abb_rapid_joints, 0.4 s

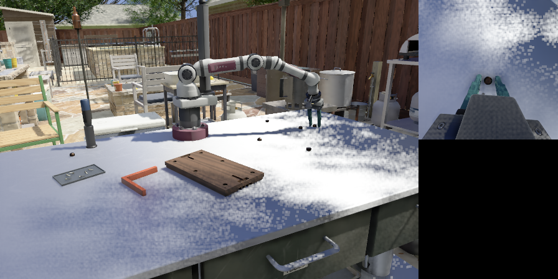R joints -69 77 37 1 64 -78, 162 600 14, -17 29 -94, 87 50 0, 31. Camera 1343 -471 444, -88 37 -31, 40 92 -3
MoveAbsJ [-69.1,76.8,37.2,1.2,64.1,-77.7], vmax, fine, tool0;
g_MoveTo 31.3;

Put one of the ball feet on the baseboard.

g_MoveTo 23.3;
